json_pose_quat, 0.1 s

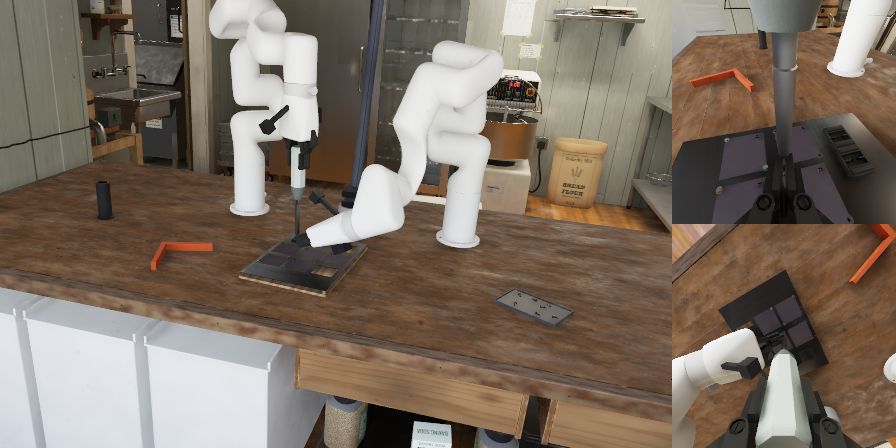R 384 -59 275, 1 1 -100, -54 -84 -1, 34. L 393 -32 69, -27 -84 -47, -95 31 0, 2. Camera 1652 373 604, -91 -24 -35, -27 96 5
{"right": {"position": [0.384, -0.059, 0.275], "rotation": [0.007, -0.959, 0.283, -0.001], "gripper": 0.034}, "left": {"position": [0.393, -0.032, 0.069], "rotation": [0.419, 0.505, -0.691, 0.303], "gripper": 0.002}}

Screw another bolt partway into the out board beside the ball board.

{"right": {"position": [0.385, -0.058, 0.276], "rotation": [0.003, -0.967, 0.254, -0.003], "gripper": 0.000}, "left": {"position": [0.393, -0.032, 0.070], "rotation": [0.420, 0.505, -0.691, 0.304], "gripper": 0.000}}
